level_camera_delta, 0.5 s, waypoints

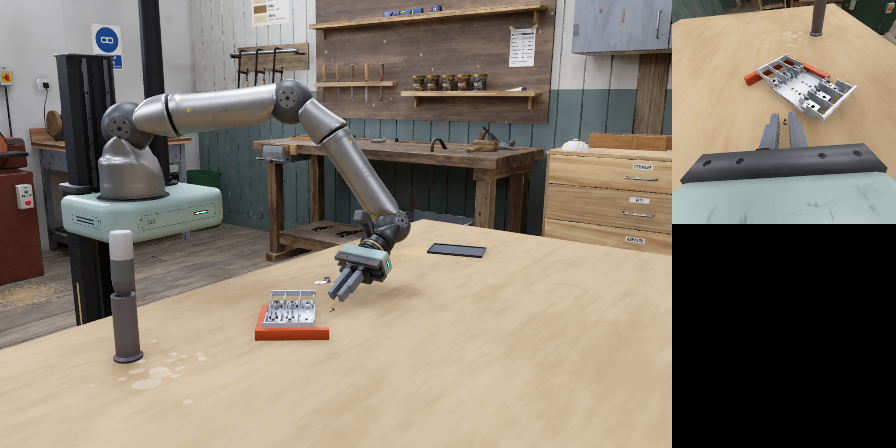R 3 397 1147, -55 47 -69, -78 0 62, 13. Base. Camera 430, 0 22 98, 100 0 0

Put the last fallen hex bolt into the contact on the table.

R493522491500502500500 B500500500
